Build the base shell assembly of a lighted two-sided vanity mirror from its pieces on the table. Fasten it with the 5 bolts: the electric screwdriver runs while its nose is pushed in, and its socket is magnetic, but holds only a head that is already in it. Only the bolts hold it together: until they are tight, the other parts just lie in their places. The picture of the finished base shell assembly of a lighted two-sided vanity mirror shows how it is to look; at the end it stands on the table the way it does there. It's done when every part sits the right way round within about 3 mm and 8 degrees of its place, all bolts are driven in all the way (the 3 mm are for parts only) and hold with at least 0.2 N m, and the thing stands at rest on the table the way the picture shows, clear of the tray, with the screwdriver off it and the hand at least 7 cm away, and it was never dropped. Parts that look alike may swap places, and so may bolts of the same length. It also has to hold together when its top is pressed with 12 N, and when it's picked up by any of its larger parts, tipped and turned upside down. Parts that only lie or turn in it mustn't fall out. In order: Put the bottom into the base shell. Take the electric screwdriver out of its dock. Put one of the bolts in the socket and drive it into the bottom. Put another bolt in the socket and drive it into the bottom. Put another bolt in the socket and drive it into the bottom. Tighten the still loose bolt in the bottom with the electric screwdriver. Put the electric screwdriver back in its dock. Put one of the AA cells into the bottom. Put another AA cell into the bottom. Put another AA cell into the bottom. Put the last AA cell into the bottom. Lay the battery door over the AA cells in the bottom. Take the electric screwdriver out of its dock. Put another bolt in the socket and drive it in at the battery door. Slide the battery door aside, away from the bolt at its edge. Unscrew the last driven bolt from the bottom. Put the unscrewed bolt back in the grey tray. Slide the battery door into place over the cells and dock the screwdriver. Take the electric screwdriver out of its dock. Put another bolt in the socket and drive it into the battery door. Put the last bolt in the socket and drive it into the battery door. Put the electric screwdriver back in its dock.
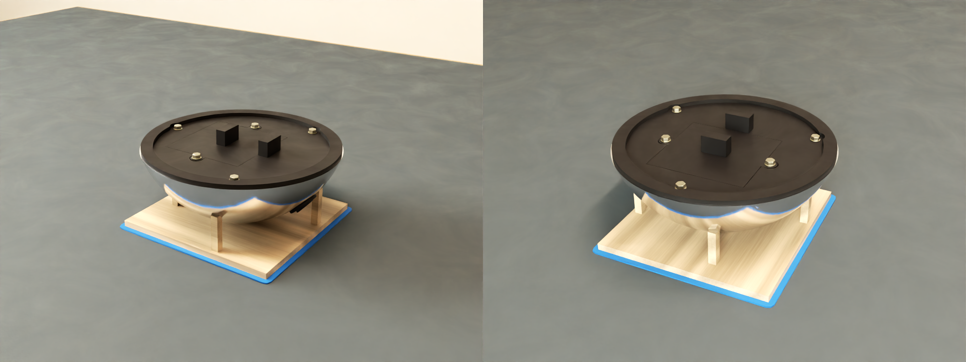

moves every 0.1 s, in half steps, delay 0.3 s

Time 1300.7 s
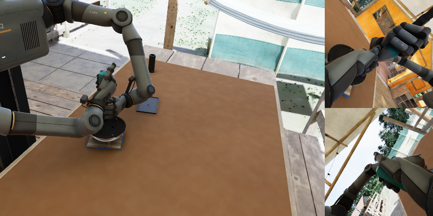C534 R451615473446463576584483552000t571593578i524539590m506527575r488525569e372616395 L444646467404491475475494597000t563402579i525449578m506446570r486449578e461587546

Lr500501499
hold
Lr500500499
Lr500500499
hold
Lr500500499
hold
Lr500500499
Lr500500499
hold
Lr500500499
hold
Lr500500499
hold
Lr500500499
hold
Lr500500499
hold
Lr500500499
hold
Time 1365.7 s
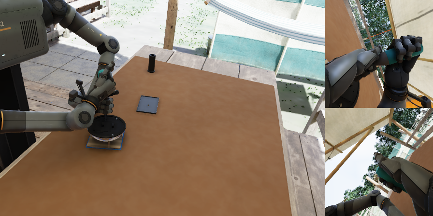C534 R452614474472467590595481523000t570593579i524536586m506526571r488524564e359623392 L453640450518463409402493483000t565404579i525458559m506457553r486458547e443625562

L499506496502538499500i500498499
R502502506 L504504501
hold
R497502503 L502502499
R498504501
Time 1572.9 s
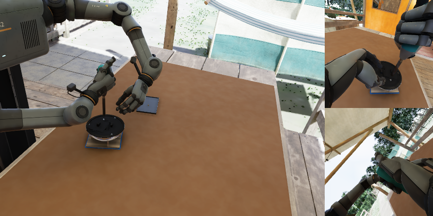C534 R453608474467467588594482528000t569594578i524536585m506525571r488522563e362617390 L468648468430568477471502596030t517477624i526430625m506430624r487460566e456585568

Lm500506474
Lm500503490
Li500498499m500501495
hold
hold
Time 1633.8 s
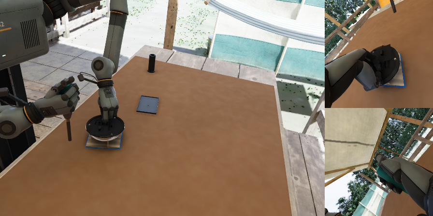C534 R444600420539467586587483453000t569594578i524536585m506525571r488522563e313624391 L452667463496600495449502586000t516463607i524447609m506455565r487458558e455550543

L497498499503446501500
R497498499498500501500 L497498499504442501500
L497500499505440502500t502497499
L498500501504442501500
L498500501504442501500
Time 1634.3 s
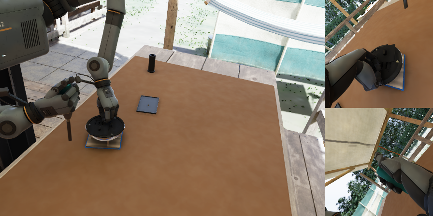C534 R445600420539467586587483453000t569594578i524536585m506525571r488522563e313624391 L452666463496600495426500567000t516463607i524447609m506455565r487458558e453547534

L497500499504444501500
L497500499505442502500
L498498501505440502500
L498498501506438500500
L497498499506438500500
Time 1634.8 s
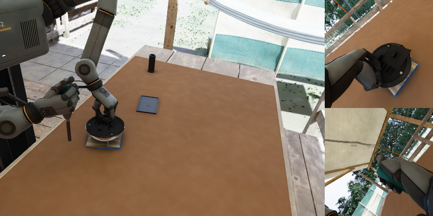C534 R444600420539467586587483453000t569594578i524536585m506525571r488522563e313624391 L452666462496600496403497524000t516463607i524448609m506455565r487458558e451546525

L497500499505436502500
L497500499505432502500
L497500499505428502500
L497500499505430502500
L497500499505444502500
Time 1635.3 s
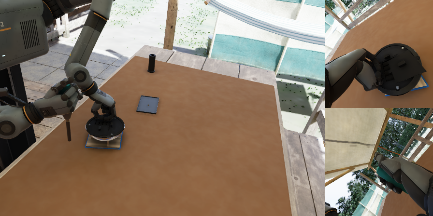C534 R444600420540467586587483453000t569594578i524536585m506525571r488522563e313624391 L453666461495600498406495467000t516463607i524448609m506455565r487458558e449549516

L497500497503458503500
L496500495503464501500e568842648
Re499504503 L501500497503472501500e558868658
L502500499500500500500
hold
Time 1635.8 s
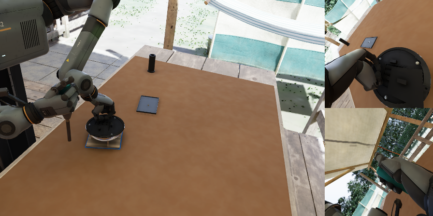C534 R444600420540467586587483453000t569594578i524536585m506525571r488522563e313625391 L453666460495600500438497422000t517462607i525445609m506455565r487458558e452563514

hold
hold
hold
hold
L494502500e393390402
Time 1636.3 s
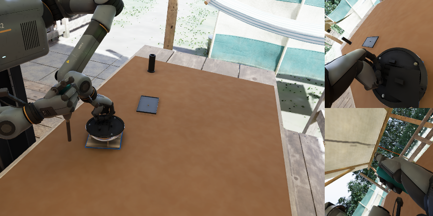C534 R444600419539467586587483453000t569594578i524536585m506525570r488522563e313625391 L454666460495600501438498422000t518460606i525445609m506455565r487458558e452561514

R498498501e501494496 Le428414428
Lr500500501e394424417
Le444464456
Lm500501501e443476461
Lt500499500i500505498e474490482
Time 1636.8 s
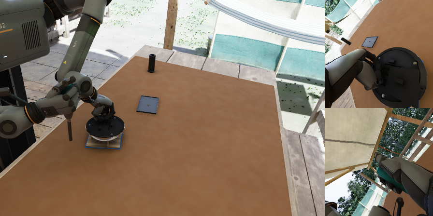C534 R445600420539467586587483454000t569594578i524536585m506525570r488522563e313625391 L454667460495600501437498422000t518460606i525446608m506455565r487458558e443550504

Lm500500499r500500499e503502501
Lr500499498e519510510
Lt500498499i500505498m500499498
Le510506505
Lm500500499
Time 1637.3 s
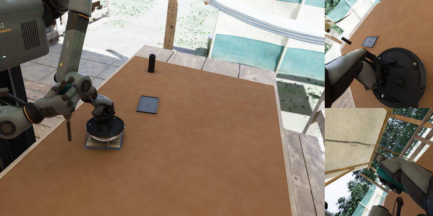C534 R445600420540467586587483453000t569594578i524536585m506525570r488522563e313625391 L454666460495600501438498422000t518460606i524447608m506456566r487458559e433544497

hold
Le505506502
hold
Lr500500499
hold
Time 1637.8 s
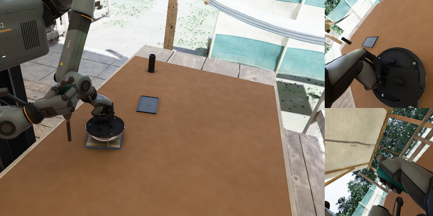C534 R445600419540467586587483453000t569594578i524536585m506525570r488522563e313625391 L453666459495600501438498422000t518460606i524450607m506455564r486457557e435545498

hold
hold
hold
hold
hold
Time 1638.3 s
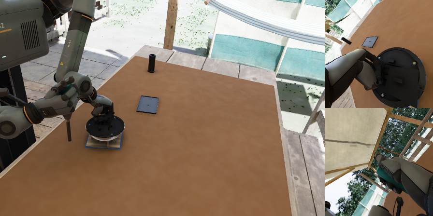C534 R445600420540467586587483453000t569594578i524536585m506525570r488522563e313625391 L453666459495600501438497422000t517460606i524450607m506455564r486457556e435545498

hold
hold
hold
hold
hold
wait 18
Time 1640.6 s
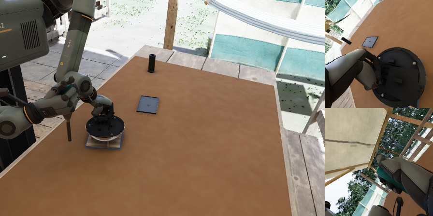C534 R445600420539467586587483453000t569594578i524536585m506525570r488522563e313625391 L453666459495600501438497422000t517460606i524450607m506455564r486457556e435545498

hold
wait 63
Lt500501500i500498500m500501503r500501503
Lt500505501i501493501m500502507r500501505
Lt500507502i501490502m500500507r500503508
Li501490502m500500506r500502508
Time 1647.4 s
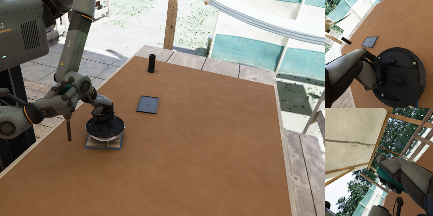C534 R445600420539467586587483453000t569594578i524536585m506525570r488522563e313625391 L453666459495600501438497422000t517460606i524450607m506455564r486457556e435545498

L495502504i501492502m500499505r500501505
Lm500500504r500500503
Li500496502
Li500498502
R500498500 L500498500
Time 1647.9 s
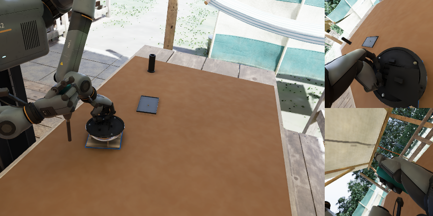C534 R445600420539467586587483453000t569594578i524536585m506525570r488522563e313625391 L453667460495600501438498422002t517467608i525440608m506456573r487460566e435545498

L500496500500502500500
L499492504501508496500i500499501
L499488509503512490500i500501500
L496488512502514489500i500502499
L495488510502516487500e462476482
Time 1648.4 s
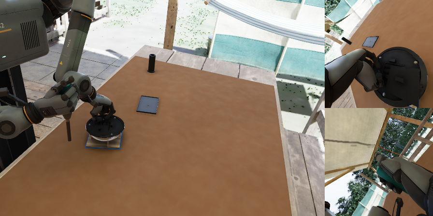C534 R445600420539467586587483453000t569594578i524536585m506525570r488522563e313625391 L453666460495600501437498423004t517467608i525438610m506456575r487460567e434544498

L497490510502514489500e443472471
L500492506502508493500
hold
hold
hold
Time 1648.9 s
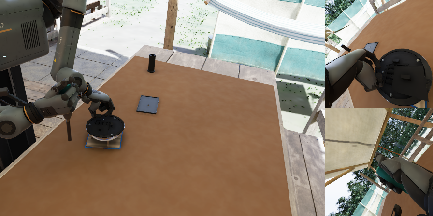C534 R445600420539467586587483454000t569594578i524536585m506525570r488522563e313625391 L452663462505600503428506431003t517467608i525439609m506456575r487460567e426539495

hold
hold
hold
hold
L501500502
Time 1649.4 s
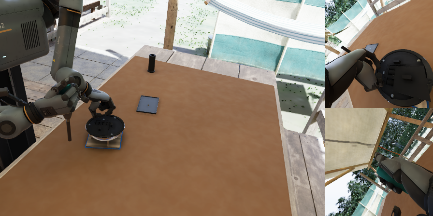C534 R445600420539467586587483453000t569594578i524536585m506525570r488522563e313625391 L452663463506600504427507432003t517467608i525439609m506456575r487460567e425539494

hold
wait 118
L501494502500506500500
L501490502499514498500e501488510
L501488502499518498500e510490517
L503488501499520498500
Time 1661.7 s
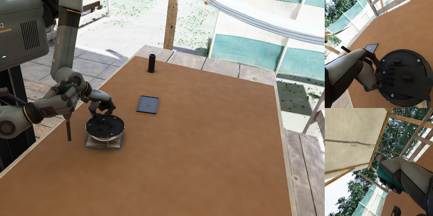C534 R445600420539467586587483453000t569594578i524536585m506525570r488522563e313625391 L452663463506600504427507432003t517467608i525439609m506456575r487460567e425539494

R501498502 L503488501499520498500
L503488501499518498500
L503488501501518497500
L503488503501520497500
L503492501500526500500e503486516
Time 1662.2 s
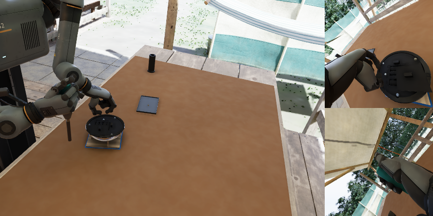C534 R445600420539467586587483453000t569594578i524536585m506525570r488522563e313625391 L453660463508600502416508446003t517467608i525439609m506456575r487460567e425535497

L503498501500532500500e527496529
L503500503500536500500e546504541
L505500502498538501500e554508549
L504500501498538501500e557514554
L504500499498538501500e557520558
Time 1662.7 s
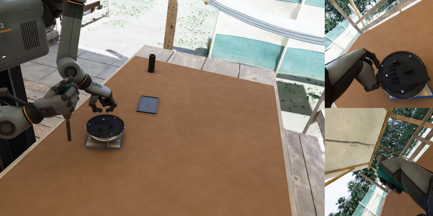C534 R444600420539467586587483453000t569594578i524536585m506525570r488522563e313625391 L453658463510599501406510468003t517467608i525439609m506456575r487460567e426532501

L504500499500536500500e554524561
L504500499500536500500e550526563
L504500499498538501500e550528567
L502500499498536501500e543530566
L502500499498522501500
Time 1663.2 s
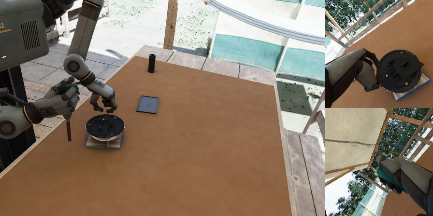C534 R445600420540467586587483453000t569594578i524536585m506525570r488522563e313625391 L453658463509600497400509503003t517467608i525439609m506456575r487460567e441536516

hold
hold
hold
hold
hold
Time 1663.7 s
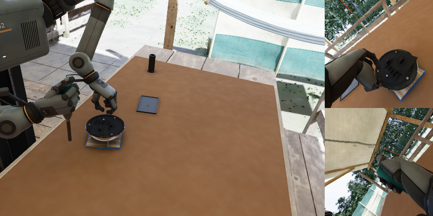C534 R445600420540467586587483453000t569594578i524536585m506525570r488522563e313625391 L453658463508600495403509523003t517467608i525439609m506456575r487460567e449541528

hold
L500498500500510500500e510510517
L501498497500524500500e519518540
L501500497500532500500e521524552
L504500499500536500500e518526557
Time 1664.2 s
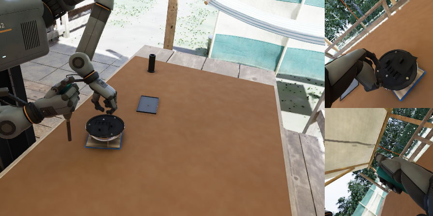C534 R445600420539467586587483453000t569594578i524536585m506525570r488522563e313625391 L453658463508600494403509524003t517467608i525439609m506456575r487460567e449541528

L504500499500536500500e517526560
L501500497498536501500e514528557
L501500496498536501500e511526555
L501500497500536500500e507526550
L501500497500536500500e507526549
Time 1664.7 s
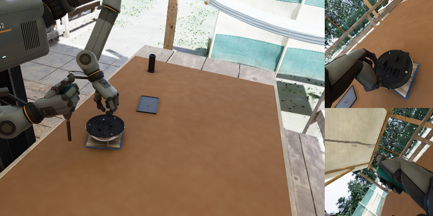C534 R445600420539467586587483453000t569594578i524536585m506525570r488522563e313625391 L454658463506600493415509552003t517467608i525439609m506456575r487460567e453547541

L501498497498536501500e504524545
L501498497498536501500e501522540
L501500497498534501500e501522533
L501500496500534500500e501518527
L499500496500536500500
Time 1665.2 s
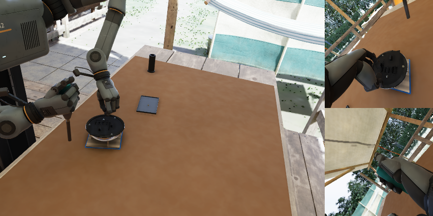C534 R445600420540467586587483453000t569594578i524536585m506525570r488522563e313625391 L454658463503600491441509580003t517467608i525439609m506456575r487460567e455555556

L499498496498536501500
L501498496498536501500
L499500496501536502500
L499500496501536502500
L499498496500526500500
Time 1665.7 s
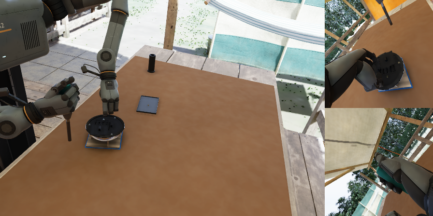C534 R445600420540467586587483453000t569594578i524536585m506525570r488522563e313625391 L454658463500599490467510594003t517467608i525439609m506456575r487460567e455557560

hold
hold
L501500502
L501500502500500500500
hold
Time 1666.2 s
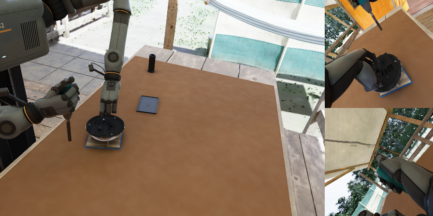C534 R445600420539467586587483453000t569594578i524536585m506525570r488522563e313625391 L454658463498599490488509599003t517467608i525439609m506456575r487460567e455557559

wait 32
L500500500
L504508499
L505516496
L507520495
L507518495
L504512499
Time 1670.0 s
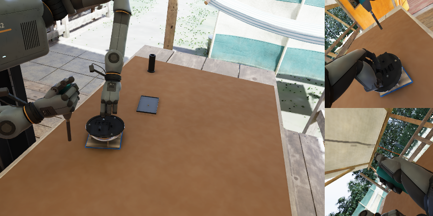C534 R445600420539467586587483453000t569594578i524536585m506525570r488522563e313625391 L455659463498600490488509599003t517467608i525439609m506456575r487460567e455557559

hold
hold
hold
hold
hold
hold
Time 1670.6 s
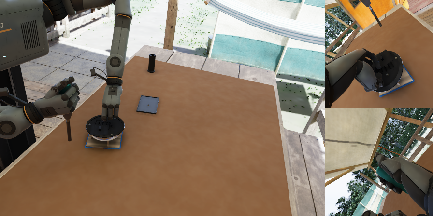C534 R445600420539467586587483453000t569594578i524536585m506525570r488522563e313625391 L456662462498600490488509599003t517467608i525439609m506456575r487460567e457561558

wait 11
L500500500500502500500
L499500498500514500500
L497500497500528500500
L496500495500534500500
L496500495500536500500
L496500495500536500500
L496498495500536500500
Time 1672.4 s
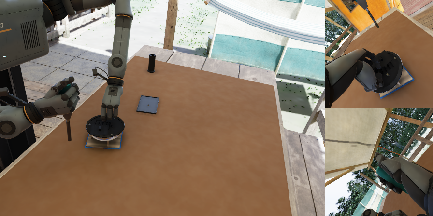C534 R445600420539467586587483453000t569594578i524536585m506525570r488522563e313625391 L456662462497600491499509600003t517467608i525439609m506456575r487460567e457561556

L494498496500536500500
L494500496500536500500
L494500496500534500500
L494500496501534502500
L493500498501536502500
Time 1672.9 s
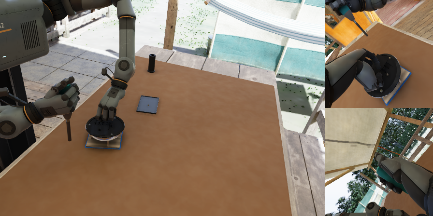C534 R445600420540467586587483453000t569594578i524536585m506525570r488522563e313625391 L456662461494600492532509594003t517467608i525439609m506456575r487460567e458561550

L493500498500536500500
L492500496500536500500
L493500498500536500500e501516474
L493498498500536500500
L494498500500534500500
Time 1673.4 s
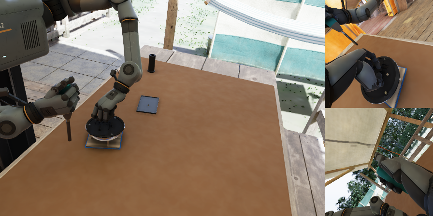C534 R445600420540467586587483453000t569594578i524536585m506525570r488522563e313625391 L455662460491599494561510578003t517467608i525439609m506456575r487460567e459563542

L493498498500536500500
L494500500500534500500
L496500501502522499500
L498500501
L498500501500500500500
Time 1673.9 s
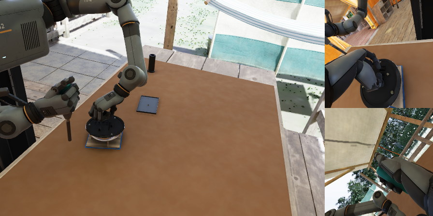C534 R445600420539467586587483453000t569594578i524536585m506525570r488522563e313625391 L454662460490599497584510553003t517467608i525439609m506456575r487460567e459566535

hold
hold
hold
hold
hold
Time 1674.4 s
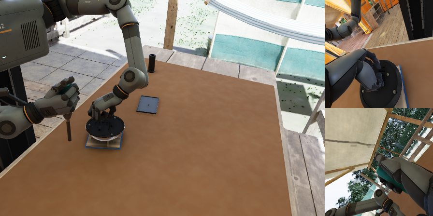C534 R445600420539467586587483453000t569594578i524536585m506525570r488522563e313625391 L454662460490599499589510545003t517467608i525439609m506456575r487460567e458567532

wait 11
L498500501500512500500
L494500502500528500500
L492500501500534500500
L494498500500536500500
L492498503500536500500
L492498503500536500500e496516476
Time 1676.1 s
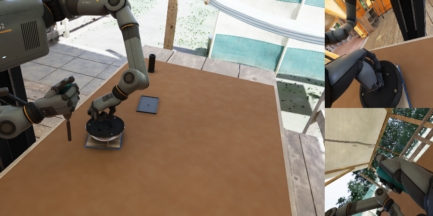C534 R445600420540467586587483453000t569594578i524536585m506525570r488522563e313625391 L453662460490599500595510530003t517467608i525439609m506456575r487460567e458568528

L493500505502536499500
L493500505502536499500
L492498503500536500500
L495500504500536500500
L495500504500536500500
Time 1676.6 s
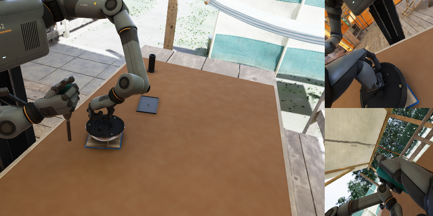C534 R445600420540467586587483453000t569594578i524536585m506525570r488522563e313625391 L453662460490599504600510500003t517467608i525439609m506456575r487460567e457570522

L493500505500534500500
L494500506500534500500
L496498506502536499500
L496498506502536499500
L496500506499536498500
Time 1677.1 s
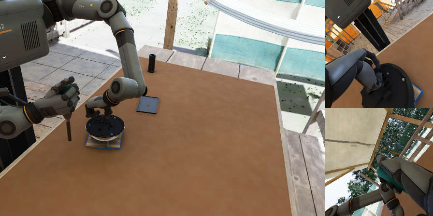C534 R445600420539467586587483453000t569594578i524536585m506525570r488522563e313625391 L452662461492599506594510466003t517467608i525439609m506456575r487460567e454571515

L496500506500534500500
L496500506500534500500
L498500505500524500500
hold
hold
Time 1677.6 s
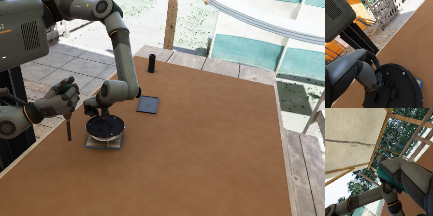C534 R445600420539467586587483453000t569594578i524536585m506525570r488522563e313625391 L451662461494599509578510438003t517467608i525439609m506456575r487460567e452570509

hold
hold
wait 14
L498498501500506500500
L498498505500520500500
L498500507500530500500
